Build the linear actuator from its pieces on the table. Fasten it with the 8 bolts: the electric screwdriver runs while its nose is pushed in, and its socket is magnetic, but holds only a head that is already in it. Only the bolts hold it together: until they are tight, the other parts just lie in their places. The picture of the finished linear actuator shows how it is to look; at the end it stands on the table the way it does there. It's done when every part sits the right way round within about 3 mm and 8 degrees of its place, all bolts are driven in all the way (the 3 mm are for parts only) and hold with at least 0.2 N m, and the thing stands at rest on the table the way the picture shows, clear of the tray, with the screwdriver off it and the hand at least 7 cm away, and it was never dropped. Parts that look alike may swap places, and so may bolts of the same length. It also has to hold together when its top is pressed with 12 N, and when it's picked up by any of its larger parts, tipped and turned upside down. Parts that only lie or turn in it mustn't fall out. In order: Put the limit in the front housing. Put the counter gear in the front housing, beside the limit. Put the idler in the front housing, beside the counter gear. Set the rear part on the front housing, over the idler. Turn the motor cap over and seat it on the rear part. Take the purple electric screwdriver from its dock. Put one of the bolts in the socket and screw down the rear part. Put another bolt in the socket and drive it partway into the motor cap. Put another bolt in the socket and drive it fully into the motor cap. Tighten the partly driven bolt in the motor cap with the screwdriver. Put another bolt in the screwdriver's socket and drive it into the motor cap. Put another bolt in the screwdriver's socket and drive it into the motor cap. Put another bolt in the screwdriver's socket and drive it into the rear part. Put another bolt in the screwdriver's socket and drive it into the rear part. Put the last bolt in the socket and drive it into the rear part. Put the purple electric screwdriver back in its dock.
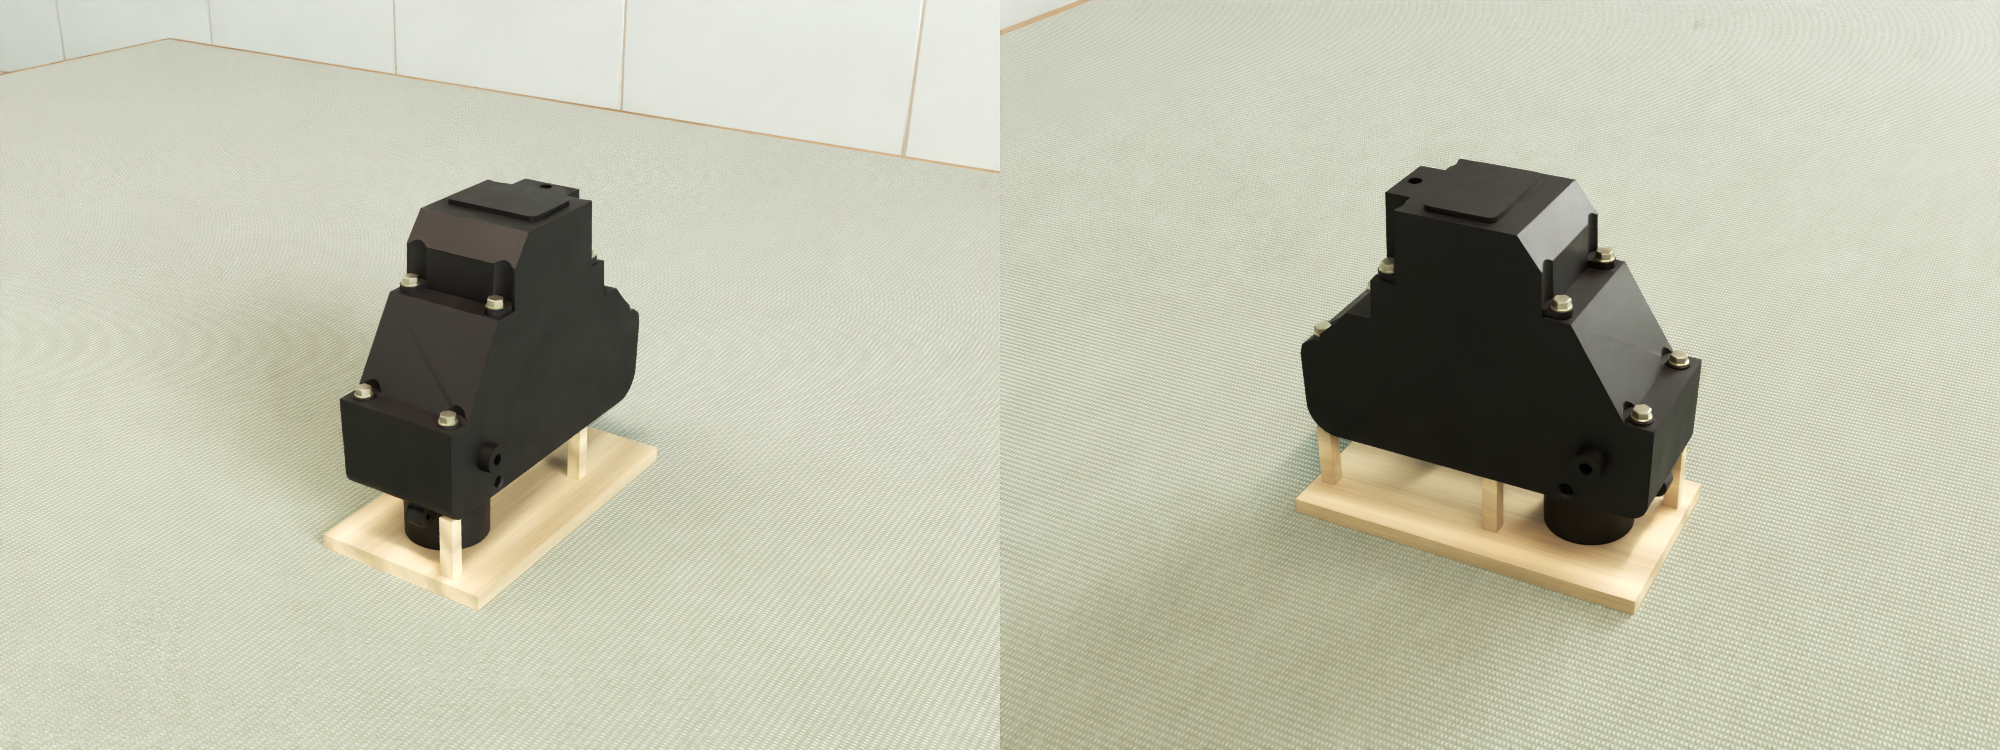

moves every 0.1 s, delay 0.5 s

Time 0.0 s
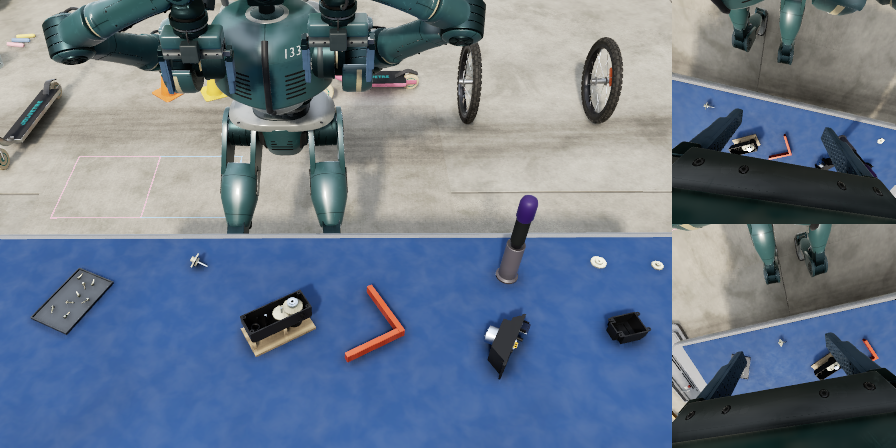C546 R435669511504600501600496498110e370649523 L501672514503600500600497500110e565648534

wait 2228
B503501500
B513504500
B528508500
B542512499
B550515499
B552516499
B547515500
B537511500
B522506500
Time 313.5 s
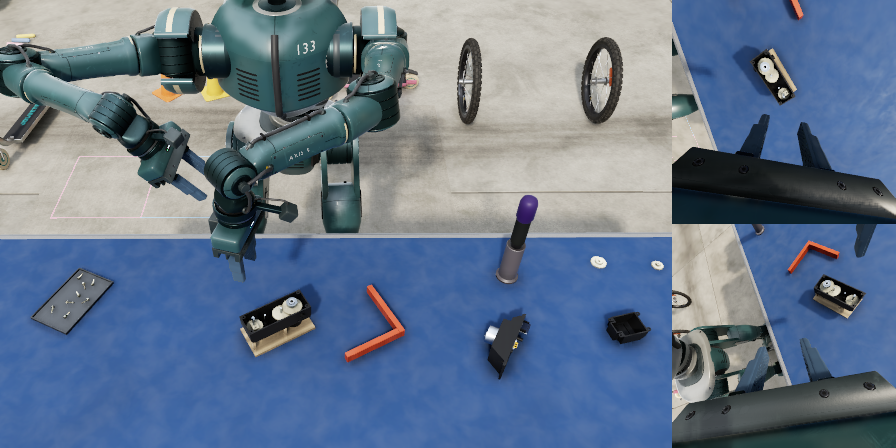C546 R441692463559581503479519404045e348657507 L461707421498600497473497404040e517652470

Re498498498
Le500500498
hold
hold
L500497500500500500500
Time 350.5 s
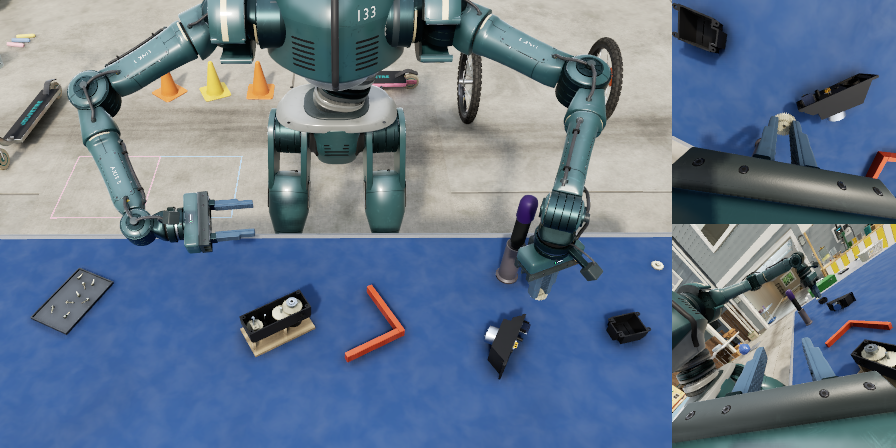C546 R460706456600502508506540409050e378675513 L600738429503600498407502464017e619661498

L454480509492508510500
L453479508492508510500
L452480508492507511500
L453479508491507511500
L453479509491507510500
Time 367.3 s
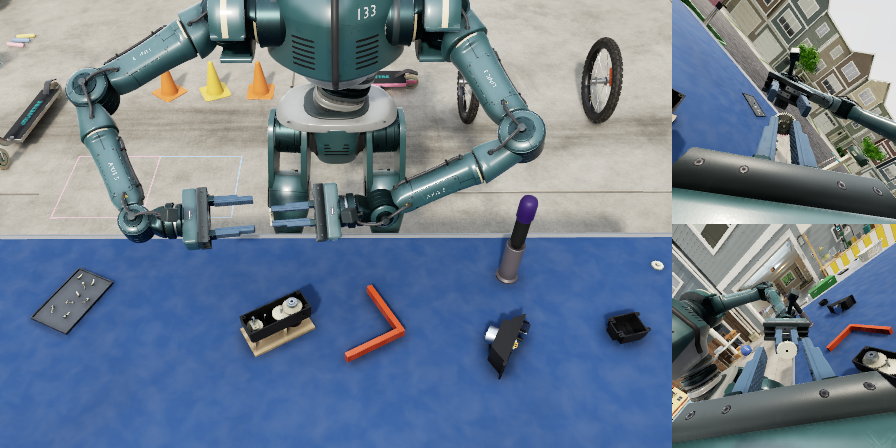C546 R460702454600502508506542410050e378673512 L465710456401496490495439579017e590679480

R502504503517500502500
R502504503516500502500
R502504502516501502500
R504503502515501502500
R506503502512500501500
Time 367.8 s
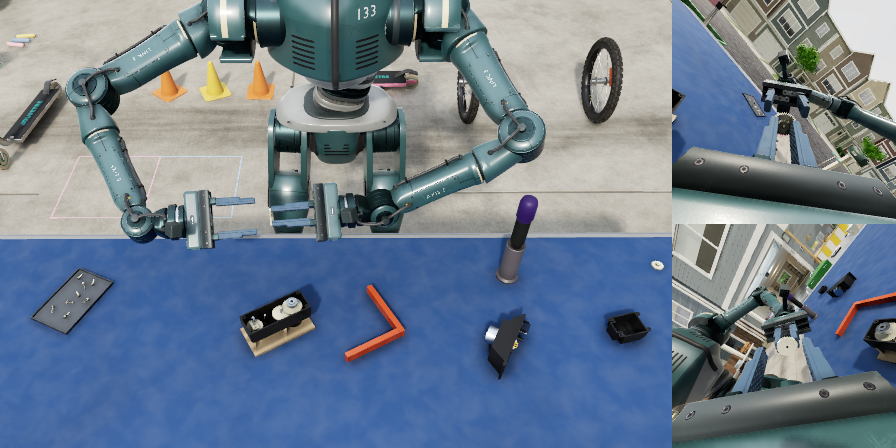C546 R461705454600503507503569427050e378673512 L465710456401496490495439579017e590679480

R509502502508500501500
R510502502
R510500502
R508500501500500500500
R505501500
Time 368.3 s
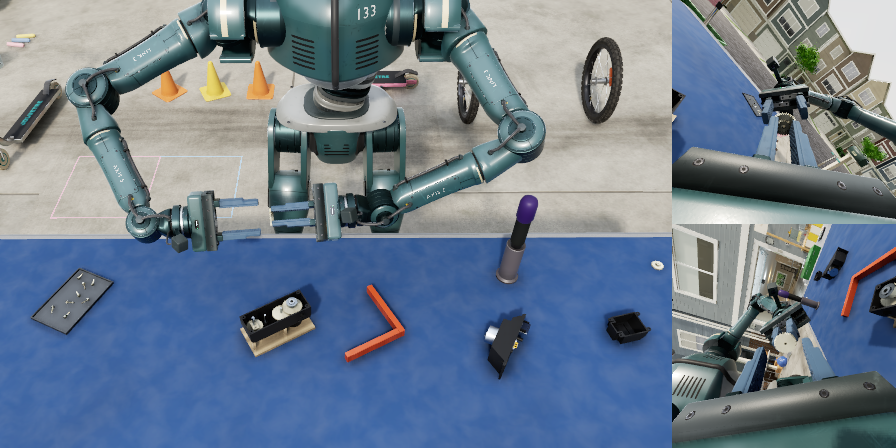C546 R463708454600505508500587451050e378673511 L465710456401496490495439579017e590679480

R502501500
hold
hold
hold
hold
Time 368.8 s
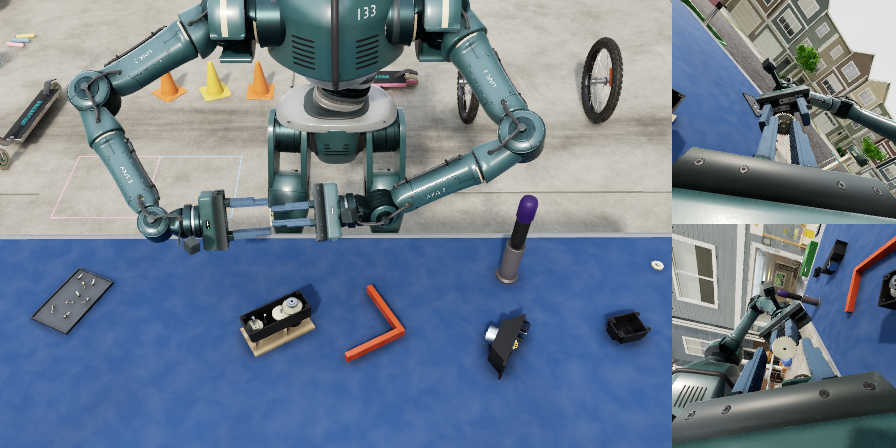C546 R468708455600505508499590456050e379674510 L465710456401496490495439579017e590679480

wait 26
R500500500500500500496
hold
R500500500500500500496
hold
R500500500500500500496
hold
R500500500500500500496
hold
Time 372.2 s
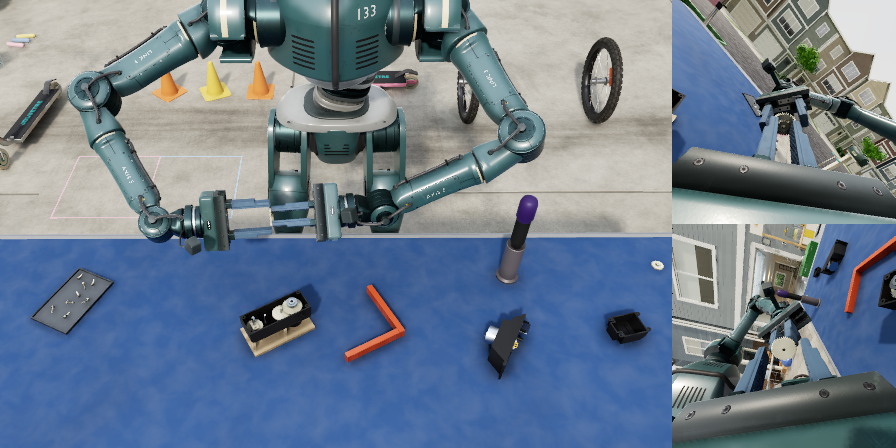C546 R468709455600505508499590455046e379674510 L465710456401496490495439579017e590679480

R500500500500500500496
hold
hold
hold
hold
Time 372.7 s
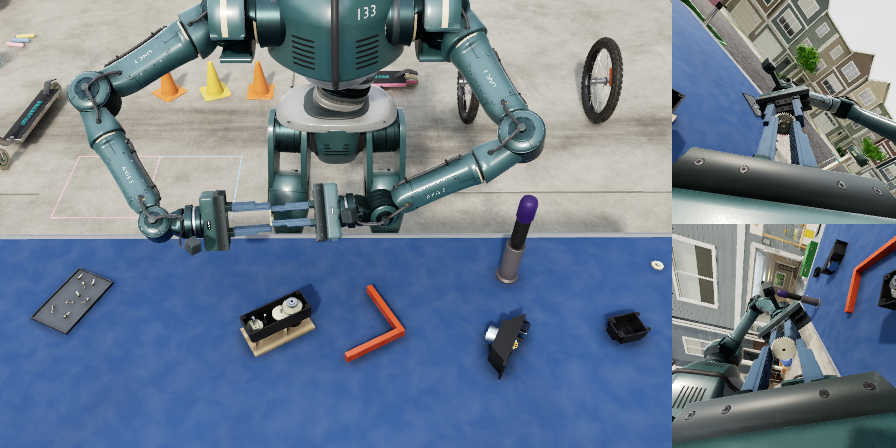C546 R468709455600505508499590455033e379674510 L465710456401496490495439579017e590679480

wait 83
L500500500500500500515
L500500500500500500512
hold
hold
hold
L502500500
R499500500501501501500 L504500500
R495501499503503505500 L511501502e508494501
R491503499505504508500e492486506 L520501504500500499500
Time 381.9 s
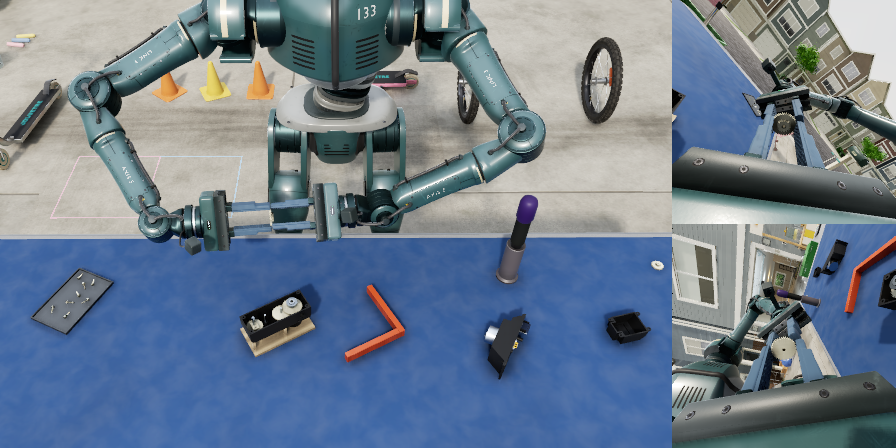C546 R468709455600505508499590455033e379674510 L465710456401496490495439579029e590679480

R489504498506506511500 L529502505501500496500
R488505498508507513500 L536503505501500492500
R487505499508507514500 L539505505502500488500
R487505499508507514500 L540505504502500485500e525461508
R486505499508507514500 L541505504502501485500
R486506500508507514500 L540505506502501485500
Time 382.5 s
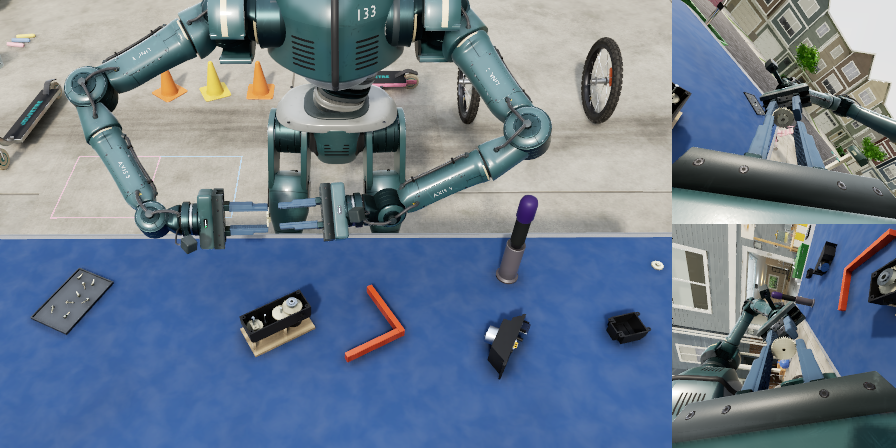C546 R466710455599511505492591460033e377671511 L470711457401497490494439579029e594677481

R487505500508507514500 L532504505502500488500
R488505499508508514500e497485505 L521503503501500492500
R494506493508508513500 L509502501
R501508486509509512500 L503501500
R508509481509510512500 L501502500500500499500
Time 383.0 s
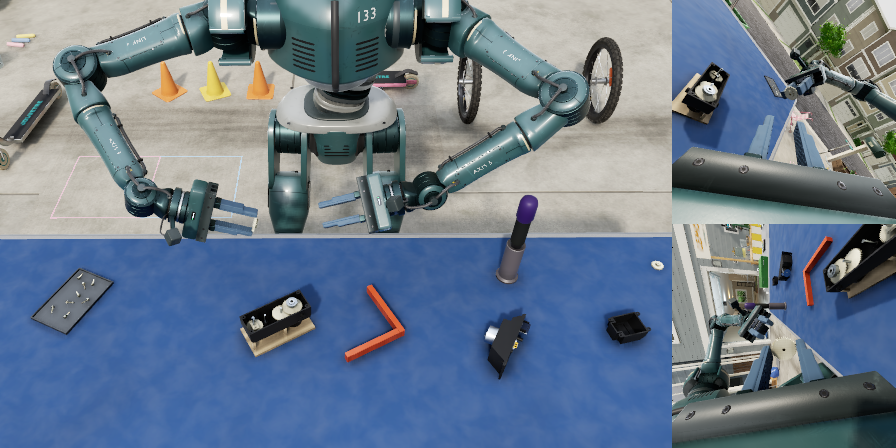C546 R459713454593536495464590477033e372663518 L491714459402519490481439577029e609660486

R512507477508511512500
R514506476508511512500
R514506477508511512500
R513507477508511511500e523479467
R511507477508511511500
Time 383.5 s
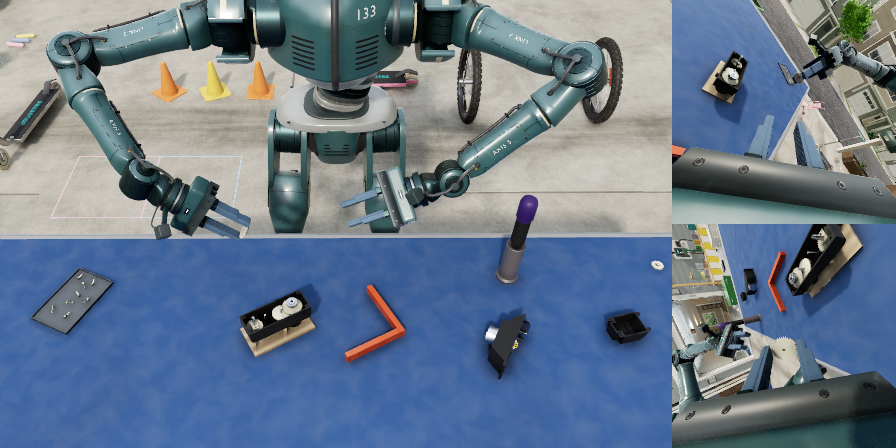C546 R454716452581557490442581495033e372657518 L502716461405531491473441576029e612650490

R510507477508511512500
R510507479507511512500e530482470
R508508483507510513500e528488475
R504507487507510513500e526492480
R501506489507510513500e523495484 L500501500
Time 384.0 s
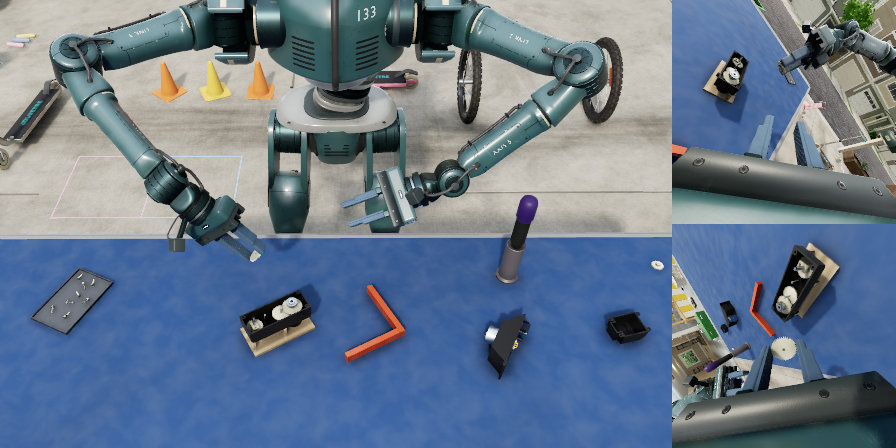C546 R461721439562577486426564523033e381649501 L502716461406532490473442576029e613650490

R499504490506510513500e522497485
R499505491506509514500e523499485
R499505491507509514500
R499504490507509513500
R499504491506509513500
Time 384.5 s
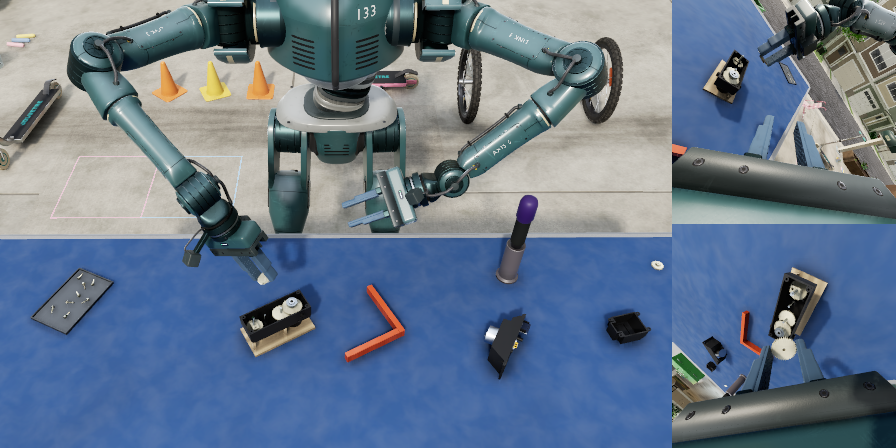C546 R464725429542590488421543543033e396640486 L502716461406532491473441576029e612650490

R499506492505509513500e527505488
R499509493505508511500
R499514495504505507500e517515492
R500519498502502504500
R500517499
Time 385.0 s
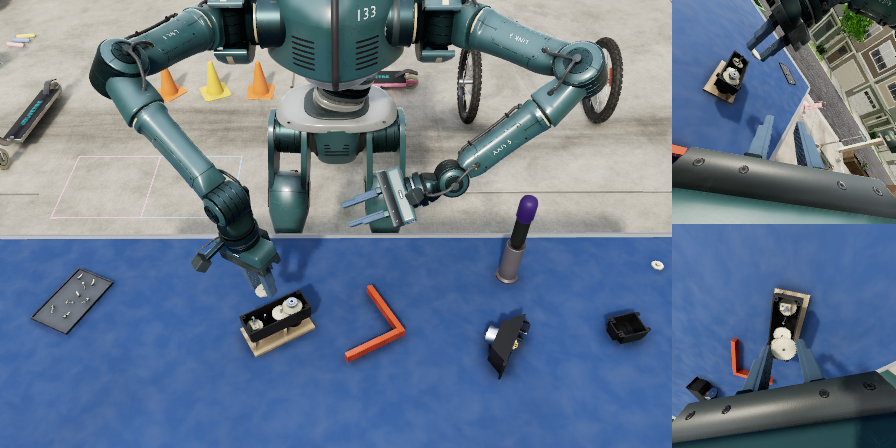C546 R463727424514599496423513563033e410639478 L502716461406532490473442576029e612649490

R500511499
R500505500
hold
hold
hold
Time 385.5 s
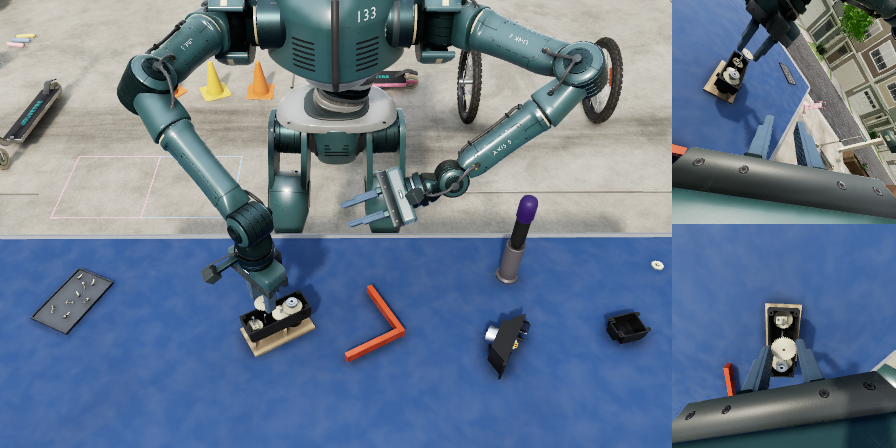C546 R462734421497600503430495572033e421645472 L502716461406532490473441576029e613650490

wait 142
R499501500
hold
R499503500499500500500
R500504499
R500505500499500500500
R500504500499500500500
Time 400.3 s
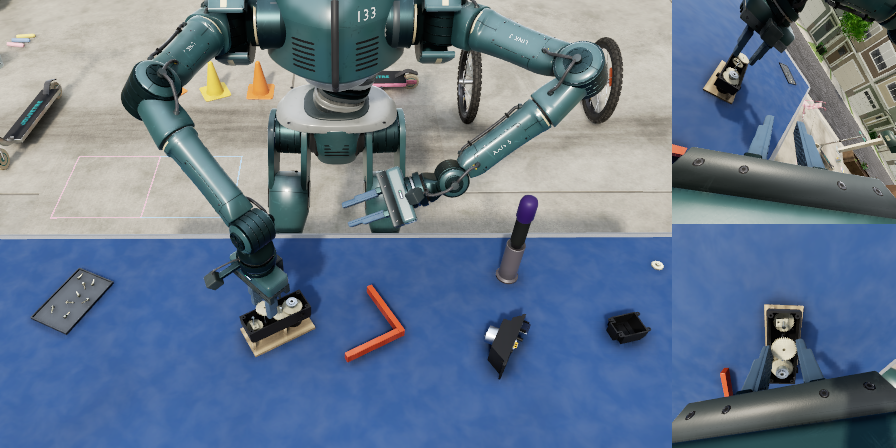C546 R463737421497600503430495572033e422646472 L502716461406532490473442576029e613650490

R500504500
R500504500
R500503500
R499502500
hold
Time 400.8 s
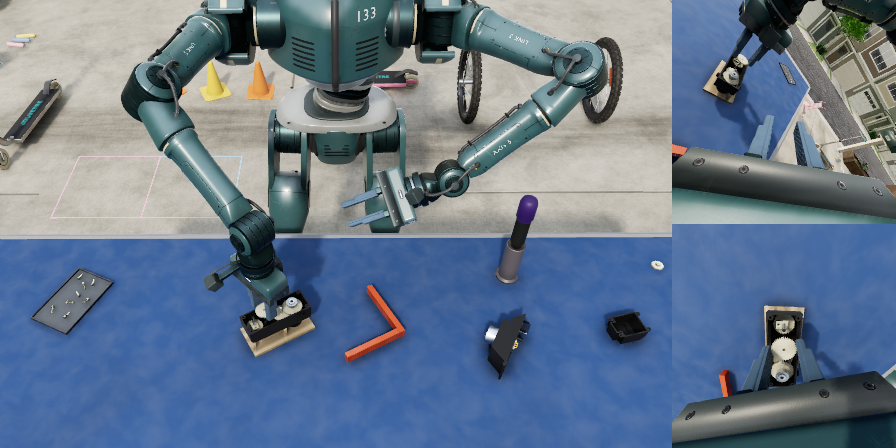C546 R462738421497600502430496572033e422647472 L502716461406532490473441576029e613650490

R500502500
hold
R501502500
R500503500
hold
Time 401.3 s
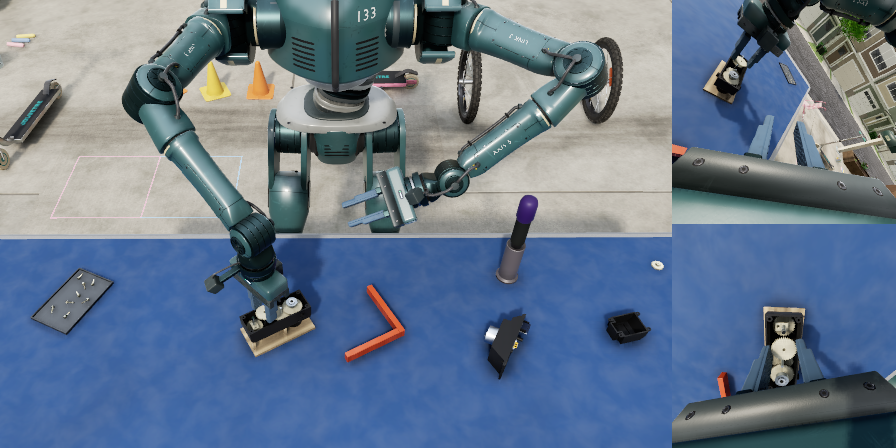C546 R462740421496600501430496572033e422648472 L502716461406532490473442576029e613650490

R500504500
R500505500
R500500500
R500500500
hold
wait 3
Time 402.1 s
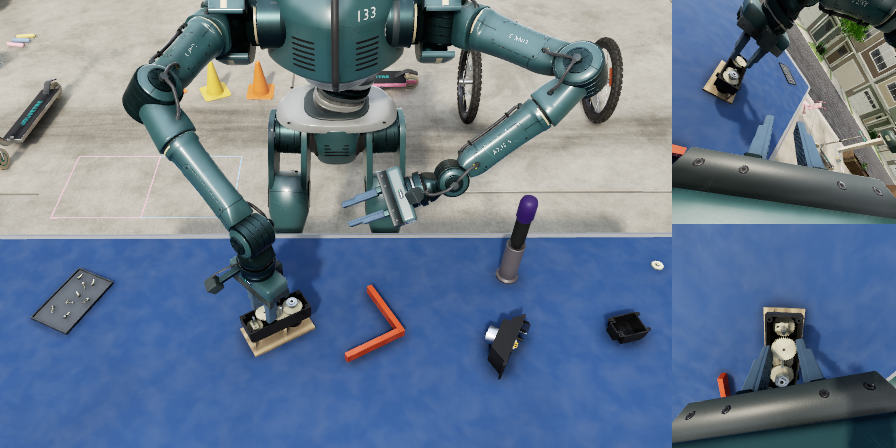C546 R462740421496600501430497572034e422648472 L502716461406532490473442576029e613650490

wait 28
R500499500
hold
hold
R501500500
R501501500
hold
R500501500
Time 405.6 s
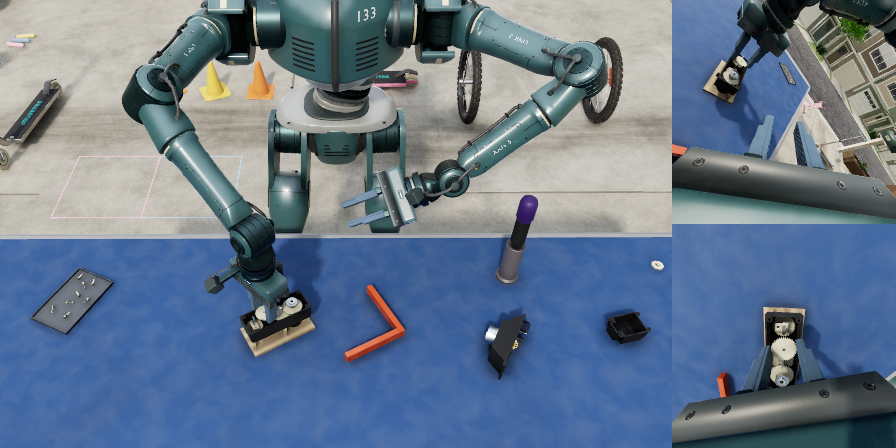C546 R462740421496600501430497572033e422648472 L502716461406532490473441576029e613650490

R499501500
R500501499
R500502499
R500502500
R500502500
R500502500
R501502500
